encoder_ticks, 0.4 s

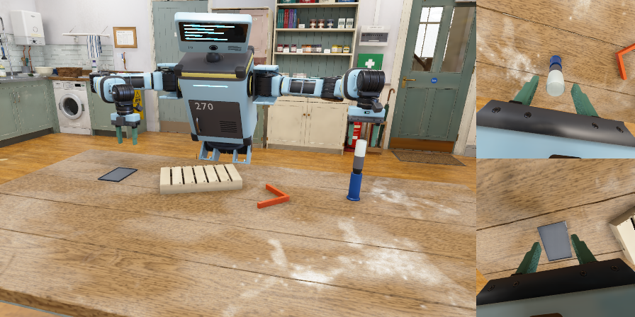R joints 117 60 -93 118 88 -87 57, 447 -285 133, 0 0 -100, -1 100 0, 60. L joints 115 72 -72 60 81 -102 -13, 485 659 217, 0 0 -100, 1 -100 0, 64. Torso joints 393. Base. Camera 1623 489 491, -93 -22 -31, -24 97 2
3381,2734,988,3388,3047,1060,2698,60,3351,2867,1227,2725,2975,886,1904,64,393,0,0,2048

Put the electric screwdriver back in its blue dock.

3381,2734,988,3388,3047,1060,2698,60,3406,2843,1246,2691,2941,820,1886,64,393,0,0,2048
